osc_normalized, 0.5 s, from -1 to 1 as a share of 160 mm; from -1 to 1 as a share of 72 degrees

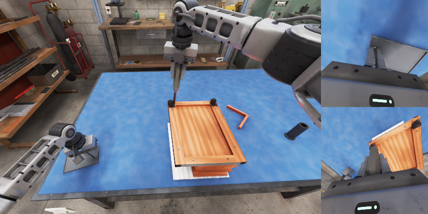R 575 -69 1090, 2 2 -100, -21 -98 -2, 29. L 387 318 777, 4 -13 -99, -30 94 -14, 7. Base. Head 0 45. Camera 120 0 1365, 71 0 -71, 0 -100 0

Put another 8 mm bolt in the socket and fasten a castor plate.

[0.000, 0.000, 0.000, 0.000, 0.000, 0.000, 1.00, -0.012, -0.005, -0.009, 0.083, 0.027, 0.000, 0.82, 0.000, 0.000, 0.000, 0.000, 0.000]
